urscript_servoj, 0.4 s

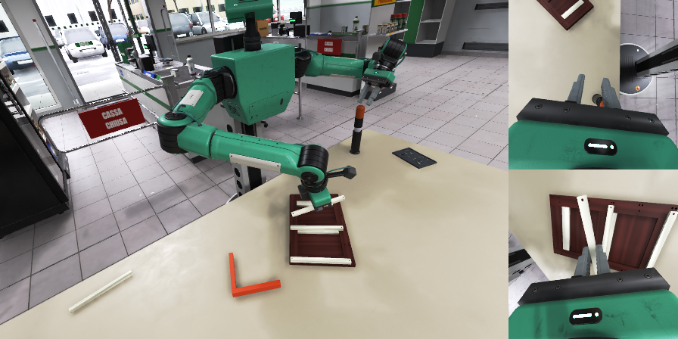R joints 89 43 -99 81 -68 77 -29, 646 -234 120, -16 32 -93, 86 -41 -29, 11. L joints 60 61 -43 118 112 -88 -41, 473 228 278, -7 -57 -82, -99 12 0, 32. Torso joints 585. Base. Camera 1026 -684 643, -71 45 -55, 59 80 -11
servoj([1.5580, 0.7516, -1.7317, 1.4123, -1.1845, 1.3446, -0.5082]) # right
rq_move(228) # right
servoj([1.0511, 1.0733, -0.7444, 2.0678, 1.9526, -1.5413, -0.7220]) # left
rq_move(182) # left
set_torso([0.585])
set_base([0.000, 0.000, 0.0000])

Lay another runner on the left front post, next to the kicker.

servoj([1.5853, 0.6921, -1.8316, 1.3483, -1.3792, 1.3110, -0.2968]) # right
rq_move(255) # right
